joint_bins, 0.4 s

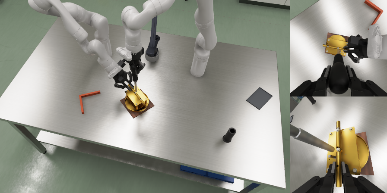R joints -22 44 -57 133 -21 -3 44, 371 -49 117, 11 63 -77, 69 -61 -40, 11. L joints 38 22 -11 79 4 79 -19, 390 -3 313, 1 -2 -100, -50 -87 1, 34. Camera 1139 258 1235, -54 -15 -83, -25 97 -1

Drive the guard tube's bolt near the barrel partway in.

128 128 128 128 128 128 128 1 128 128 128 128 128 128 128 72
